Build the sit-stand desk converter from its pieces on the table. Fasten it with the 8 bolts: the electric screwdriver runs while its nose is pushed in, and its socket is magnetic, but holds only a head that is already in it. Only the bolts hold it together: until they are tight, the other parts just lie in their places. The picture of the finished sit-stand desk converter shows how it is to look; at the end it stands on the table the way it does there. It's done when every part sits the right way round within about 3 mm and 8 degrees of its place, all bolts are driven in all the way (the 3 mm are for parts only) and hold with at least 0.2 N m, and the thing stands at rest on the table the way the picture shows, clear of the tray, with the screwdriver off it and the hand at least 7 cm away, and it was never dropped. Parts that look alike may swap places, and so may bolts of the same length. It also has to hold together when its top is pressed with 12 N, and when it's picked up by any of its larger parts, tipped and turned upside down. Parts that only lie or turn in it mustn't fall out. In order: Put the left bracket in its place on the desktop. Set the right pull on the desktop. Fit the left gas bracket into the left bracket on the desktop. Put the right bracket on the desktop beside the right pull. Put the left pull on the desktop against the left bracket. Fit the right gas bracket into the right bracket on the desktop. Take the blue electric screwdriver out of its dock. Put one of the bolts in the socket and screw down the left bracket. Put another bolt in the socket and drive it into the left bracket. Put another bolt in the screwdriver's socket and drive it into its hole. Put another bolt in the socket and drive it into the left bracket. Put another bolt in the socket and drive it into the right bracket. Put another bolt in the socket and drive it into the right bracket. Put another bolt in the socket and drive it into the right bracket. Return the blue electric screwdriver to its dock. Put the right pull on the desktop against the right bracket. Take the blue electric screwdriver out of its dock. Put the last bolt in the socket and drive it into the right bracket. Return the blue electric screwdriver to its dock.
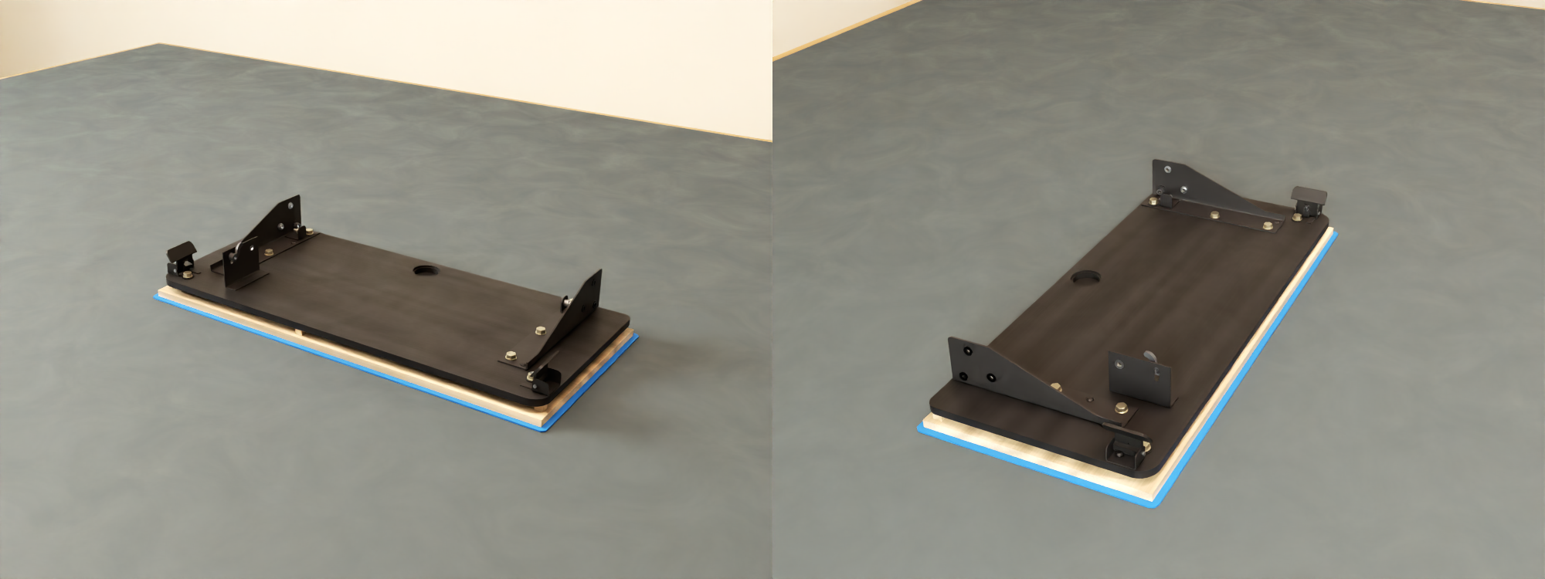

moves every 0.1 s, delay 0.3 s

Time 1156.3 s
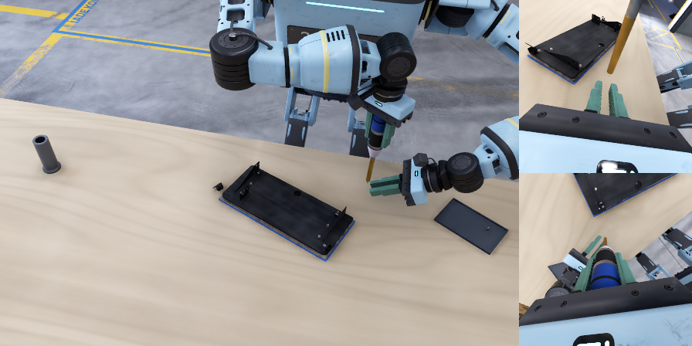C546 R567683458502600500433501574035e489634464 L570722456415548521524500597014e678657471

hold
hold
hold
hold
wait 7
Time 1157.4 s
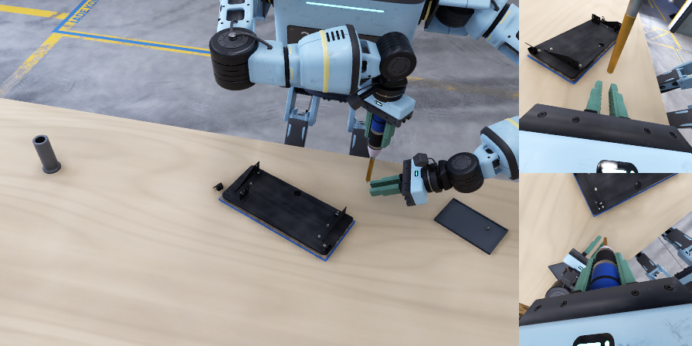C546 R567683458502600500433501574035e489634464 L570722456415548521524500597014e678657471

hold
hold
hold
hold
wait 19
